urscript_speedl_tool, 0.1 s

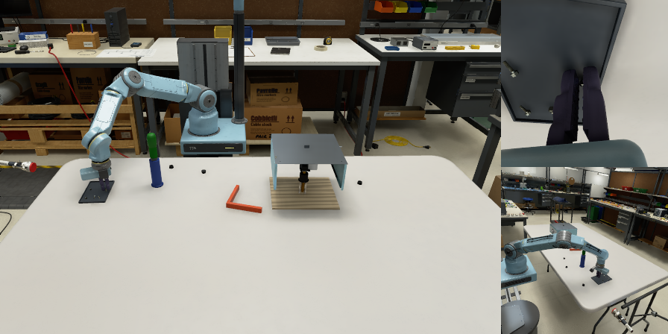R -552 796 1255, 0 100 0, 91 0 41, 6. Base. Camera 811, 0 49 87, 100 -1 0

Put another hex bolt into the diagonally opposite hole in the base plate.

speedl(in_tool([0.000, 0.000, -0.048, 0.00, 0.00, 0.00]), a=5)
rq_move(254)
set_base([0.000, 0.000, 0.00])
